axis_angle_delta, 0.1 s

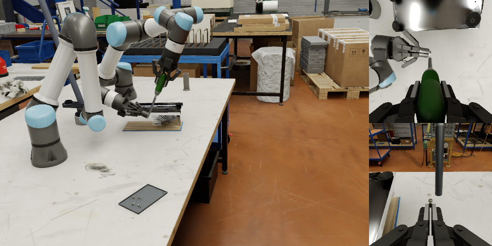R 406 -150 124, 92 0 -40, 0 -100 0, 2. L 508 -162 290, -41 0 -91, 90 14 -40, 30. Camera 982 -1584 703, -24 89 -38, 97 24 -4

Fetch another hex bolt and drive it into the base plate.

right position: 0.2 -0.8 0.0; rotation: -0.38 -0.93 -0.01 1.6; gripper: 0.0
left position: 0.0 0.0 0.1; rotation: -0.07 0.99 -0.15 0.1; gripper: 0.0
